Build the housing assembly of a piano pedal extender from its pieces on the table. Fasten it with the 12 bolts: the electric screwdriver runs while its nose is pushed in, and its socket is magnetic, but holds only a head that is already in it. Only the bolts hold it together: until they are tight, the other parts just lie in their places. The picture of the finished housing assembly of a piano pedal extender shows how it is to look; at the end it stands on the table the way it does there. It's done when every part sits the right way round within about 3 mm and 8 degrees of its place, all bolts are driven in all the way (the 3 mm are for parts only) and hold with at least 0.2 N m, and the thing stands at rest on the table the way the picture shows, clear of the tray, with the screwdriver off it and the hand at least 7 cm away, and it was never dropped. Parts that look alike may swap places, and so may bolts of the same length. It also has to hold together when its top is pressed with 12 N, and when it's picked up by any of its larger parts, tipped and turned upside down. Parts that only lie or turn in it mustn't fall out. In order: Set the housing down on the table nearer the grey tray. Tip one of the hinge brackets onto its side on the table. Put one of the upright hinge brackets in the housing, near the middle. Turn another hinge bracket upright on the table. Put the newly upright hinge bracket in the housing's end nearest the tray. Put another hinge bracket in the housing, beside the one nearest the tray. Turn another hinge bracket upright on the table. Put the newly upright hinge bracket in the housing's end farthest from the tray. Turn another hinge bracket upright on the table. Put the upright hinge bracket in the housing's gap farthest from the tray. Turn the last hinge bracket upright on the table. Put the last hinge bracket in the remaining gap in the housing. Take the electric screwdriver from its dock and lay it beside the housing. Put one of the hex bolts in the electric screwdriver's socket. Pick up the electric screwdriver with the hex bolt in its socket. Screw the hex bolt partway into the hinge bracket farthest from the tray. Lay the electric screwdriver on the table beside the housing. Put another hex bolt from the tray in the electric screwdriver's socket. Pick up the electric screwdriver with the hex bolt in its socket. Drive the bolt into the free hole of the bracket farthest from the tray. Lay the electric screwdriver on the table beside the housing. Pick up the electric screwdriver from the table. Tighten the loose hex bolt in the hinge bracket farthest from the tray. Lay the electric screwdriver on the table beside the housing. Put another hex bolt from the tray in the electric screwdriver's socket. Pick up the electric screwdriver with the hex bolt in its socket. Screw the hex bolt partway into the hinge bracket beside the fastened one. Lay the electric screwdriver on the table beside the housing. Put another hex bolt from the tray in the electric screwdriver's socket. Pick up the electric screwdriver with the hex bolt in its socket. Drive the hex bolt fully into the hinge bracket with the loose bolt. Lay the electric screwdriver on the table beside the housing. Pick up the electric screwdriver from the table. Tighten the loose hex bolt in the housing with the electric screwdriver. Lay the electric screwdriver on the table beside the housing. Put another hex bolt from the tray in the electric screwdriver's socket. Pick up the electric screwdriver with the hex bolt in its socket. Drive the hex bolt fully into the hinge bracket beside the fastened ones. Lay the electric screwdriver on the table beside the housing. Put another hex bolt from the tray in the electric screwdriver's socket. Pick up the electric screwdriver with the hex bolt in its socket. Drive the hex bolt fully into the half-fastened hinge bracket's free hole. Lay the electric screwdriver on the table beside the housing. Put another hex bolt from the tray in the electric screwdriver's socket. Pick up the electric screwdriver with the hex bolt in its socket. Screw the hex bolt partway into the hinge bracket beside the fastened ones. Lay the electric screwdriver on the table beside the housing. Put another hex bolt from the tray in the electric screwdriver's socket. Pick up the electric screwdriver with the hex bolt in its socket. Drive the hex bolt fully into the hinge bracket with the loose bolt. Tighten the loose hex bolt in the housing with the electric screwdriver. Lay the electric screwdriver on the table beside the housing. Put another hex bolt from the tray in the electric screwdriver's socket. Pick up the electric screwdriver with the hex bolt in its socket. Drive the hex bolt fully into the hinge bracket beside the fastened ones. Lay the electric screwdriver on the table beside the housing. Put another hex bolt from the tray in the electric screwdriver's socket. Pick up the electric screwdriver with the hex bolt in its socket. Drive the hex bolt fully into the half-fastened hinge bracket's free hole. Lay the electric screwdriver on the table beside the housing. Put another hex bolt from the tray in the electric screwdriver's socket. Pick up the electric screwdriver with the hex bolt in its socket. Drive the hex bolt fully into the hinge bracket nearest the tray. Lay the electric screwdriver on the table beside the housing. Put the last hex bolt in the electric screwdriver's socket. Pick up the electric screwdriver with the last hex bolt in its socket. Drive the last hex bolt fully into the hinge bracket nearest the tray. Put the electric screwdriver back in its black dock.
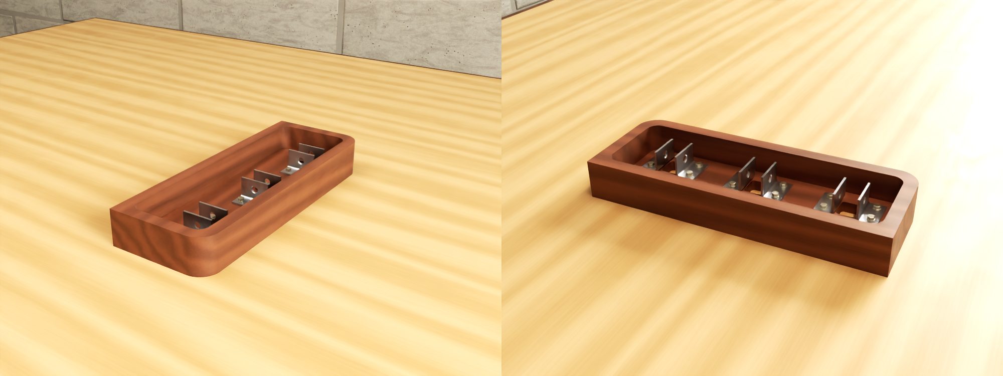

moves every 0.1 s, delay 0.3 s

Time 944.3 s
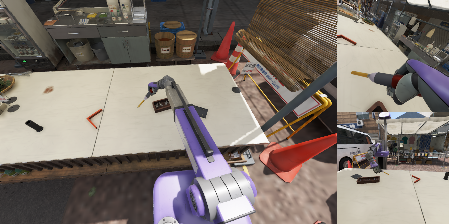C554 R463690429474596495432485572003t516538620i521557622m504555621r488555619l473557607e504641390 E495554

R482533480493510515500
R482533480494509514500
R485532483496507512500
R492527487497505508500
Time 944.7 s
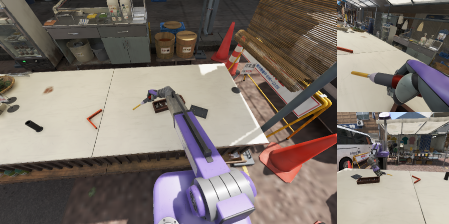C554 R458701423454588490447482583003t516539619i521557622m504555621r488555619l473557607e505654384 E495554

R497521491498503505500
R500511495
hold
hold
